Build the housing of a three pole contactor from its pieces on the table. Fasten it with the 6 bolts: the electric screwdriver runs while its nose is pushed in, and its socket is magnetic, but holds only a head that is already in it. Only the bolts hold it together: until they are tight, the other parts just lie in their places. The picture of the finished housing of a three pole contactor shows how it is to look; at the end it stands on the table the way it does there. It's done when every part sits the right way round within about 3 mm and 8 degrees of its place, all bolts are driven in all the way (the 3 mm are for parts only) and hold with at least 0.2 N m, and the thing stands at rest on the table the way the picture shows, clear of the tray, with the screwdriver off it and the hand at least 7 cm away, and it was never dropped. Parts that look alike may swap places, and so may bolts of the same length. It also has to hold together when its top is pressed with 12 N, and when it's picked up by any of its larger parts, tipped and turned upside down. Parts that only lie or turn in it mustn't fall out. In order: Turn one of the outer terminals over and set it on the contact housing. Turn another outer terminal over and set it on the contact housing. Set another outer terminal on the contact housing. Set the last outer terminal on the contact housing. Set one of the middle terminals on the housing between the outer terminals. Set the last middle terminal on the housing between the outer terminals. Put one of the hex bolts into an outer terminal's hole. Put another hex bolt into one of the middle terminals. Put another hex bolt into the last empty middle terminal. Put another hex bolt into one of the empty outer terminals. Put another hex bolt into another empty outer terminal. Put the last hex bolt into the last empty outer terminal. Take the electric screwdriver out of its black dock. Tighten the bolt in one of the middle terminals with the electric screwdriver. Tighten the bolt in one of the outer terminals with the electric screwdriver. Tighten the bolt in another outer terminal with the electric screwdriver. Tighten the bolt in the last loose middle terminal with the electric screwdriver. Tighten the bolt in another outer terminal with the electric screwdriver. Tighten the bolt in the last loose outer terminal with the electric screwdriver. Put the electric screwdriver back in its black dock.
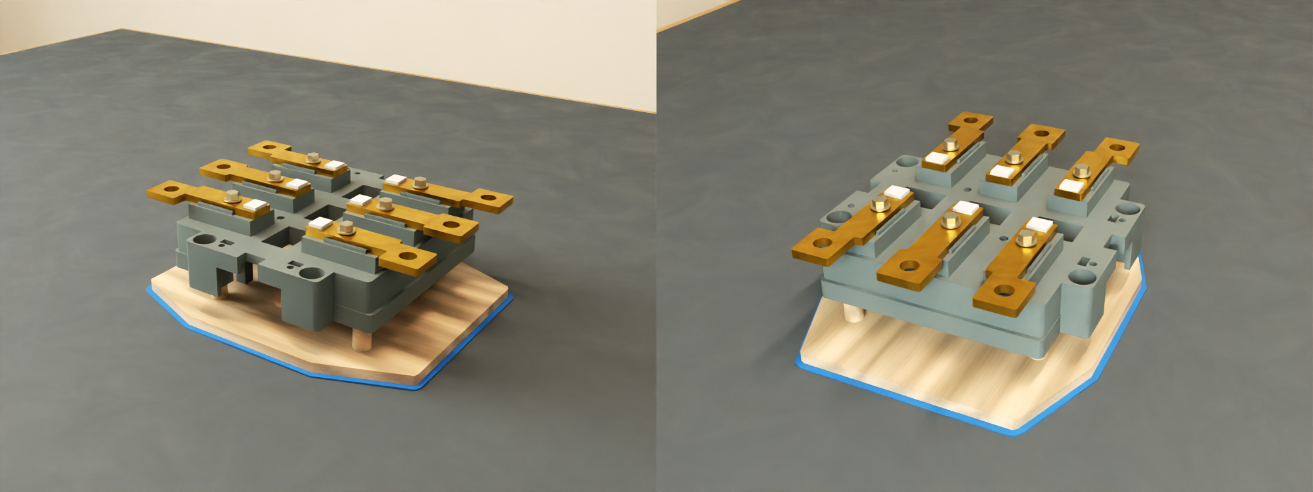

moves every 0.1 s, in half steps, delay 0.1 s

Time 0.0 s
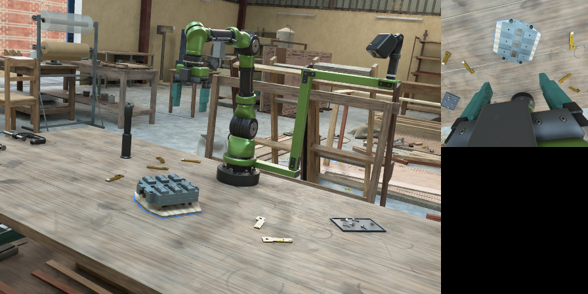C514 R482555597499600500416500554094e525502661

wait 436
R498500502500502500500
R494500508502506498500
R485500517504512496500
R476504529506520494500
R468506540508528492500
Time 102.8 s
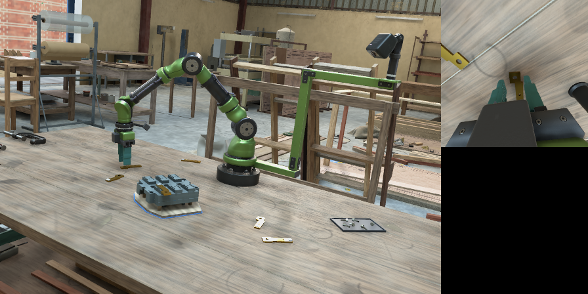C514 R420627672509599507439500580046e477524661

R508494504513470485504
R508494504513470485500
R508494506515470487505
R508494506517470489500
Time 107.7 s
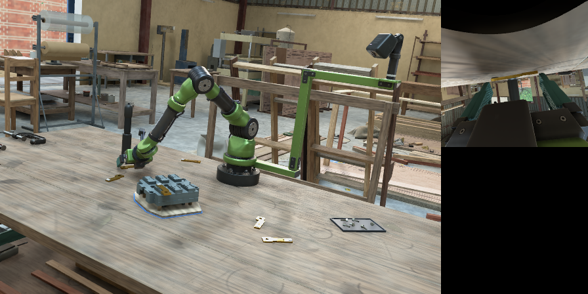C514 R424629678462550577411503454093e488535625

R500506498
hold
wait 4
R500502500500498498460
R500502500500498498460
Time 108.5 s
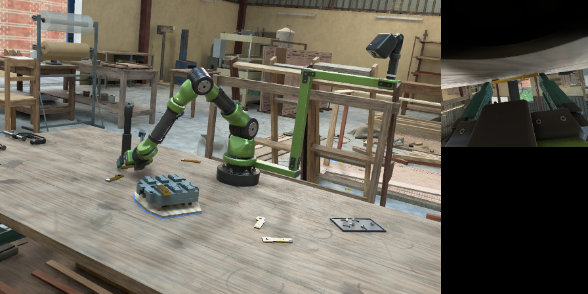C514 R424630678462550578411502455093e487535625

R500502500500500500460
R502502500500500500460
R502502500500500498490
R502502500500500498490
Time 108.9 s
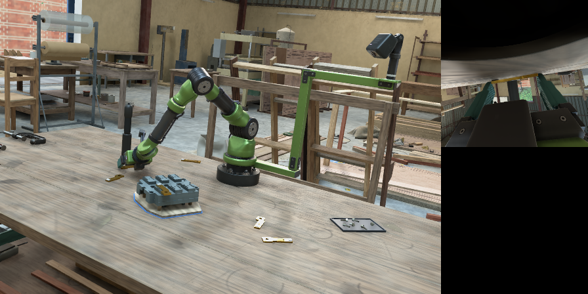C514 R424630678461550577411502454085e488535624

R500502500500500500490
hold
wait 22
R500496500
R502484500498500498500
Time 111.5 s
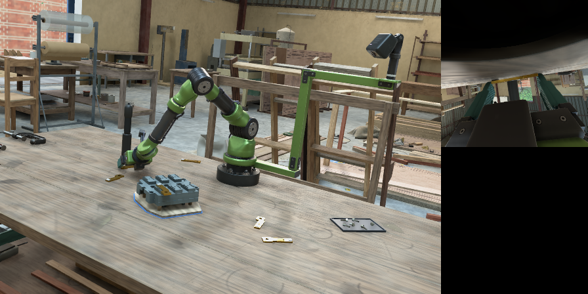C514 R424630677461550577411502454085e488535624

R504476498494502496500
R510476497484508493500
R514482495475512491500
R516490495471514488500
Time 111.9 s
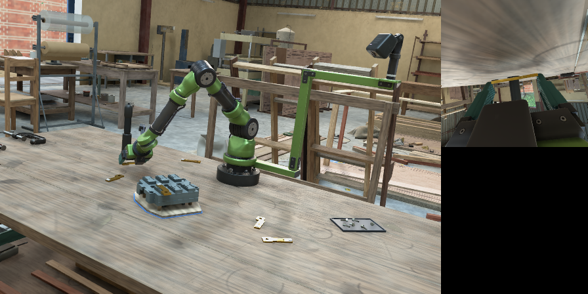C514 R426625677468560573409502458085e490526632

R518496493469514486500
R519498491469514488500
R517500489467514488500
R517502489467514490500
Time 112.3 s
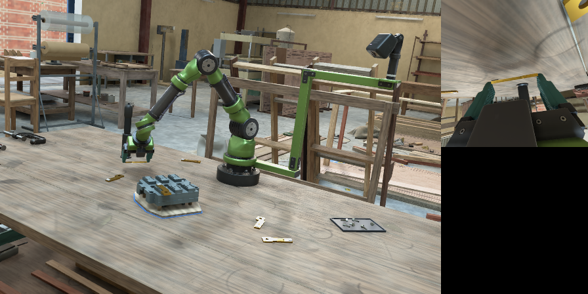C514 R430624675480577561406502467085e490520642

R517504489467514490500
R519504489467514490500
R519502489466514492500
R519502491466514494500
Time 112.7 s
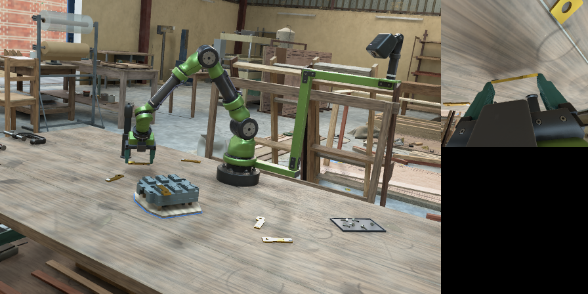C514 R434625673491591541403501476085e490516653

R517502489466514494500
R517500487466514494500
R517500487466514496500
R517500489464514498500
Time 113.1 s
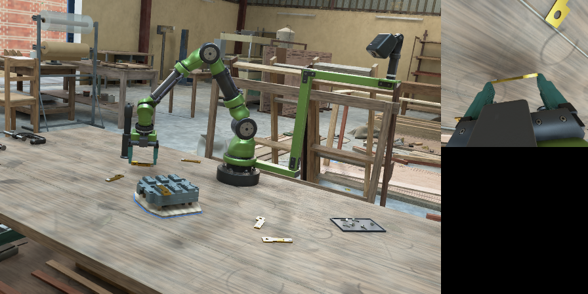C514 R437625670498599517401501487085e492513663

R517500489464514498500e508494535
R513498487466514498500e505496522
R513498487466514498500e503498516
R513500487466514500500e501500516
